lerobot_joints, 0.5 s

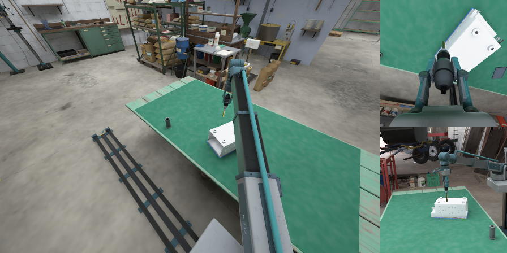R joints -39 105 215 215 0 -105 18, 713 547 313, -1 0 -100, 36 -93 0, 29. Torso joints 580. Base. Head 44 46. Camera 14 226 811, 50 48 -72, 69 -72 0
{"j1.pos": -39.5, "j2.pos": 105.0, "j3.pos": 215.3, "j4.pos": 215.0, "j5.pos": 0.4, "j6.pos": -105.0, "j7.pos": 18.2, "grip.pos": 31, "t1.pos": 580.0, "forward.pos": 0.0, "left.pos": 0.0, "turn_left.pos": 0.0, "pan.pos": 43.7, "tilt.pos": 45.9}

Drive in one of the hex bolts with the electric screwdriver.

{"j1.pos": -32.0, "j2.pos": 104.8, "j3.pos": 214.2, "j4.pos": 214.0, "j5.pos": 0.0, "j6.pos": -104.7, "j7.pos": -7.0, "grip.pos": 0, "t1.pos": 580.1, "forward.pos": 0.0, "left.pos": 0.0, "turn_left.pos": 0.0, "pan.pos": 43.6, "tilt.pos": 45.9}
